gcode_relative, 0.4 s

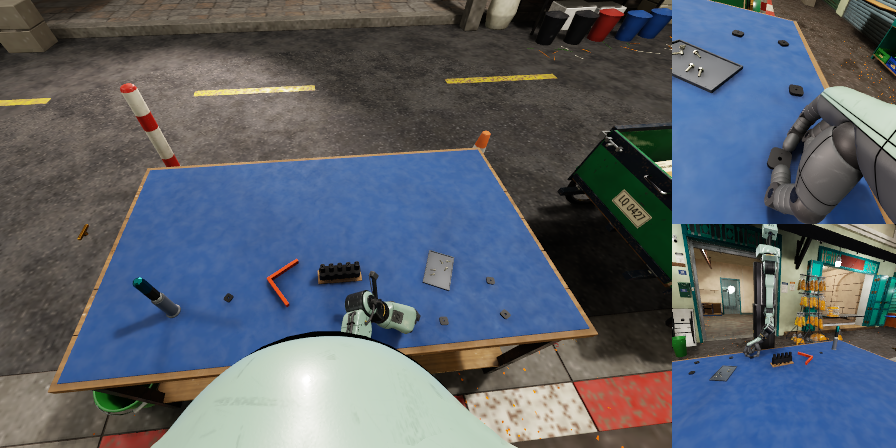R 438 -255 -1, 31 -13 -94, -40 -92 0, 10, tips 23 35 129, 24 76 130, 8 53 78, -14 50 71. Base. Camera 104 -7 968, 61 -6 -79, -10 -100 0

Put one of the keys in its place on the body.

G91 G1 X-0.3 Y0.4 Z2.8 A0.0 B0.0 C0.0 S6.4
M100 (thumb) -1.2 -0.2 0.2
M100 (ring) 0.0 0.6 -0.9
